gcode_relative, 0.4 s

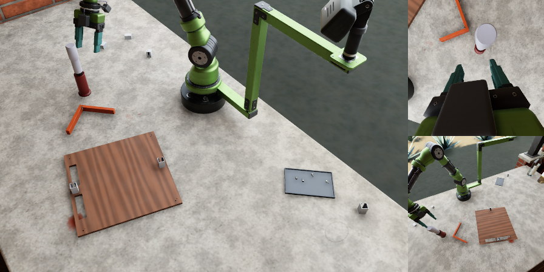R 278 -318 178, 37 18 -91, 55 -83 6, 62. Camera 659 857 970, -41 -54 -74, -79 61 0

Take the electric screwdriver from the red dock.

G91 G1 X31.2 Y-3.7 Z-1.3 A7.7 B-6.1 C-3.2 S61.9
